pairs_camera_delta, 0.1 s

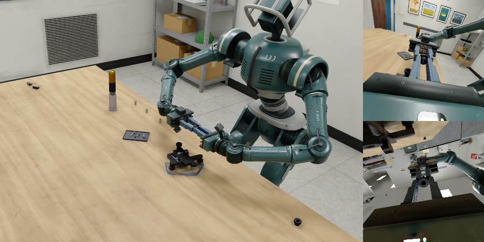R 53 26 1633, 62 41 -67, 78 -25 57, 28. L 69 36 1616, -61 -41 67, 79 -26 56, 16. Base. Camera 948, 6 -88 -48

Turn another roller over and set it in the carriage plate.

R: position x=+0 y=+0 z=+0 rotation rx=+0.1 ry=+0.0 rz=+0.0 grip=-9 | L: grip=-7 | base forward=+0 left=+0 turn_left=+0.0
